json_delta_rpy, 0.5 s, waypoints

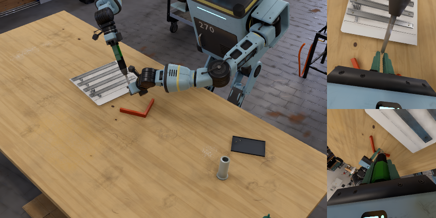R 507 -261 964, 11 59 -80, -72 -51 -47, 33. L 528 -146 829, -11 -61 -78, -98 18 1, 9. Base. Camera 1605 1013 2036, -58 -51 -64, -68 73 3

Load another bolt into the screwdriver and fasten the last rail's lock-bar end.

{"right": {"position": {"x": -18.5, "y": -30.6, "z": 24.7}, "rotation": {"roll": -4.0, "pitch": -0.8, "yaw": 4.3}, "grip": 0.00}, "left": {"position": {"x": -1.4, "y": 35.5, "z": 18.5}, "rotation": {"roll": 2.4, "pitch": 3.6, "yaw": 5.5}, "grip": 0.09}, "base": {"forward": 0.1, "left": 0.0, "turn_left": 0.0}}
